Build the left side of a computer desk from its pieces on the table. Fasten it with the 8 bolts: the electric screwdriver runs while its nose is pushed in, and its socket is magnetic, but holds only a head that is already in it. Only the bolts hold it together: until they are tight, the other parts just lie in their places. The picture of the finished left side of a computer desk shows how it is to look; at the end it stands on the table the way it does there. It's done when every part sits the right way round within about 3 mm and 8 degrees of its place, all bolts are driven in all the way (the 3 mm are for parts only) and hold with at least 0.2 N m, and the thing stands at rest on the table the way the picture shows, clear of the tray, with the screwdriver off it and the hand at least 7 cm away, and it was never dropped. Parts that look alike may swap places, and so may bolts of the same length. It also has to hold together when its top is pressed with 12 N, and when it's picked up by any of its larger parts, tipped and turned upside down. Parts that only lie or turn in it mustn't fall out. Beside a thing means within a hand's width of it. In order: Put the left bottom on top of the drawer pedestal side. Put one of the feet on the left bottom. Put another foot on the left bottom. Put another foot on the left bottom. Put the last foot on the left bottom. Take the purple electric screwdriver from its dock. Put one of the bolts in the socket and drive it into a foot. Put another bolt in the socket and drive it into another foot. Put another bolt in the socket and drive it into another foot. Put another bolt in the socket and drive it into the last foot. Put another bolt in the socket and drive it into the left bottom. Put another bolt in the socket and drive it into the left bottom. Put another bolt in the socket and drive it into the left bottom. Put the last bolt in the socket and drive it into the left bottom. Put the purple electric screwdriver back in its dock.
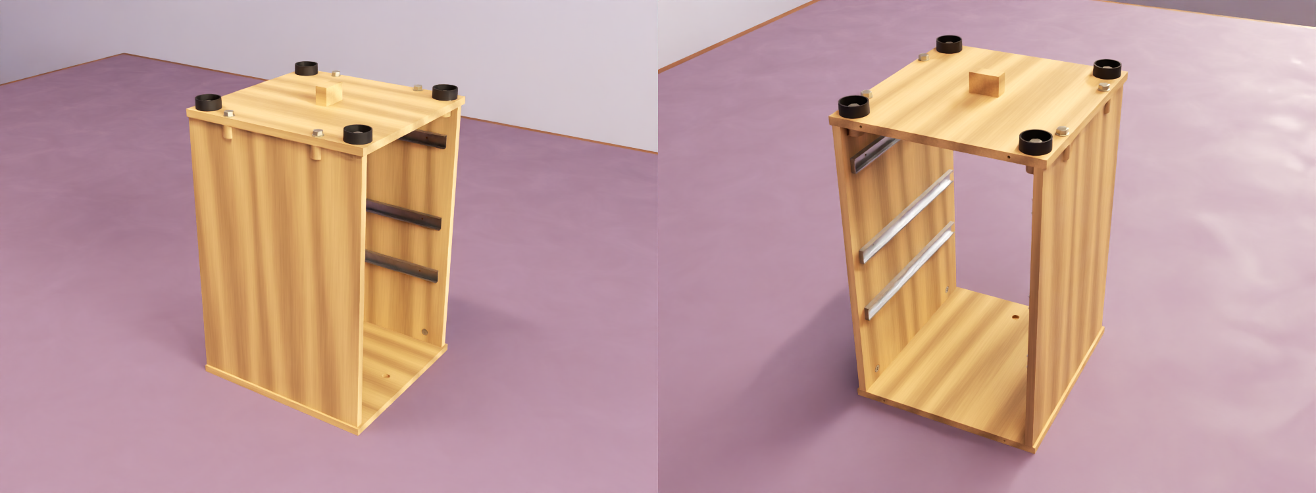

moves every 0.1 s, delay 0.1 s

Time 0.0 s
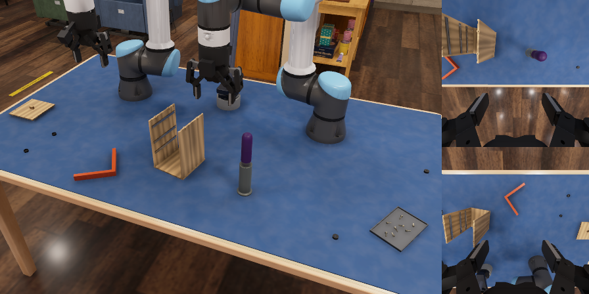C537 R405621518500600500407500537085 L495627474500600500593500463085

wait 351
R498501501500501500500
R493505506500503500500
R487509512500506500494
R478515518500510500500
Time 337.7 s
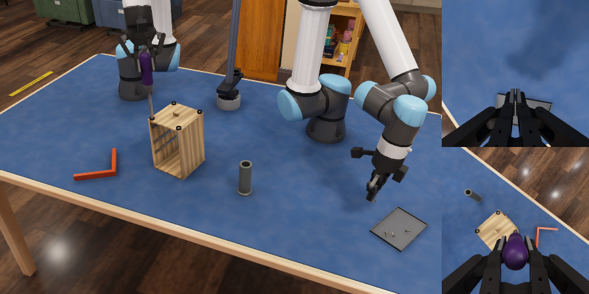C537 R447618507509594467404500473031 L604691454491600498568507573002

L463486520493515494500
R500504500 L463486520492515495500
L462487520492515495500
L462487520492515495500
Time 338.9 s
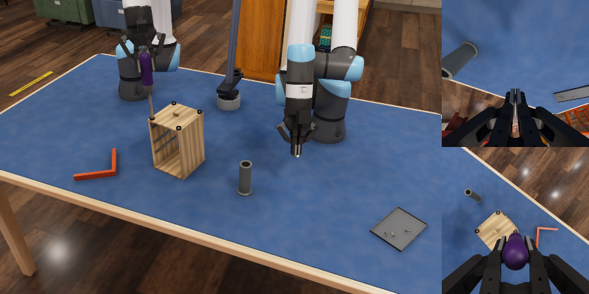C537 R447619507510594467404500473031 L553673482499591458599506511002

L458486522489514500500
L457486521489515500500
L457486522489514501500
L456485522489514502500
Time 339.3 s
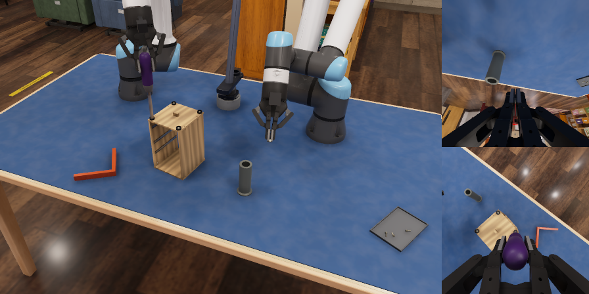C537 R447619507509594467404500473031 L532666493488581443599505485002

L456485522489514502500
L456485522489514502500
L455485523489514503500
L454485524490514504500
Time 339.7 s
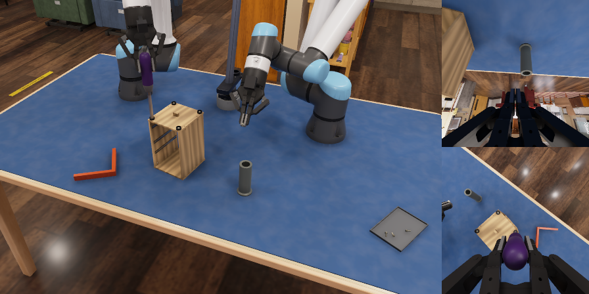C537 R447619507509594467404500473031 L515660502475572435594503467002

L454485524490513505500
L455484523490513505500
L455484523490513506500
L454485522490513507500
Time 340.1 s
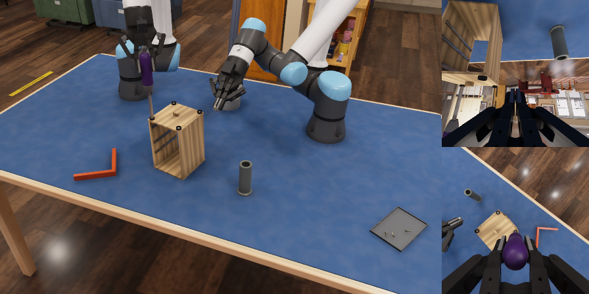C537 R447619507509594467404500473031 L493652515455557431585502447002

L454489518490512506500
L454495511491510506500
L460504500493508505500
L467512488495505503500
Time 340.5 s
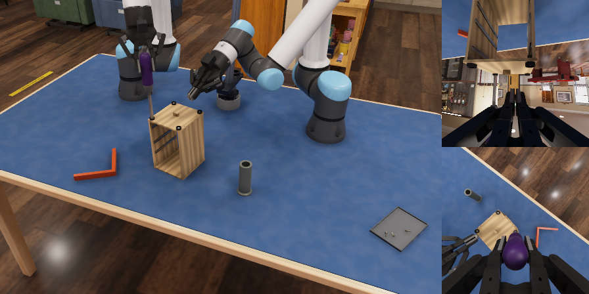C537 R447619507509594467404500473031 L474649520442545432576501435002

L476514484
L485512486499501501500
L492508489
L496505493
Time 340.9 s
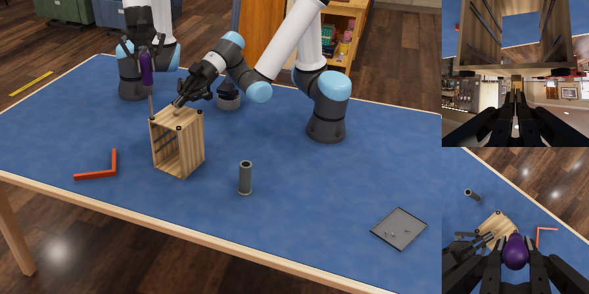C537 R447619507509594467404500473031 L466654515439542433574501433002

L499503497
hold
hold
L500500499
hold
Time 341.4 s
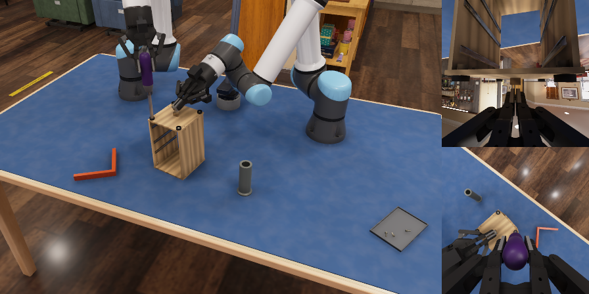C537 R447619507510594467404500473031 L466655514439542433574501433002

hold
hold
hold
hold
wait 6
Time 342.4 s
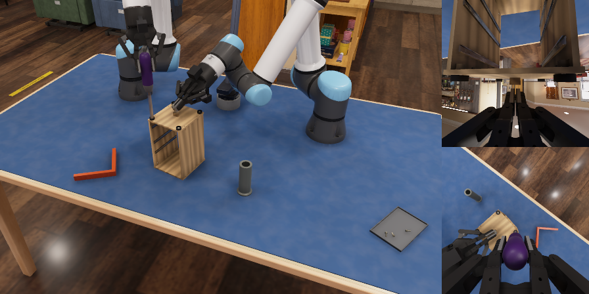C537 R447619507509594467404500473031 L466655514439542433574501433002

hold
hold
hold
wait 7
R500504500 L500501500
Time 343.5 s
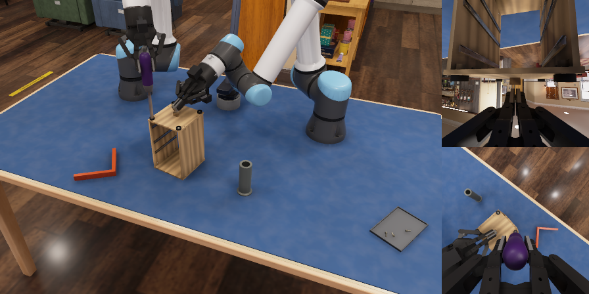C537 R447619507509594467404500473031 L466655514439542433574501433002

R500505500 L500502500
R500505500
L500501500
L500502500
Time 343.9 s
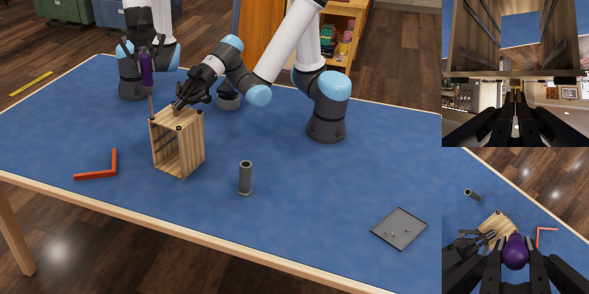C537 R447619507509594467404500473031 L466655514439542433574501433002

R500505500 L500503500
hold
L500502500
R500505500 L500503500
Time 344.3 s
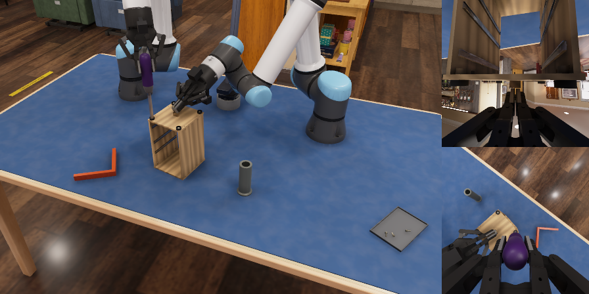C537 R447620507509594467404500473031 L466656514439542433574501433002

L500504500
hold
R500505499
hold
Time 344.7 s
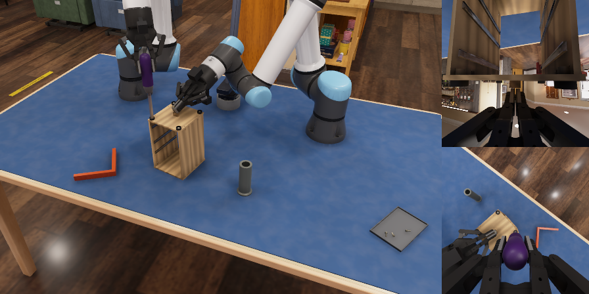C537 R447620507510594467404500473031 L466656514439542432574501433002

R500505500 L500505500
R500505500
hold
R500506500 L500504500
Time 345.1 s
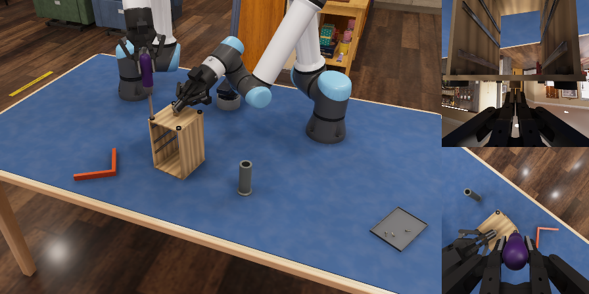C537 R447620507510594467404500473031 L466656514439541432574501433002

hold
hold
hold
hold
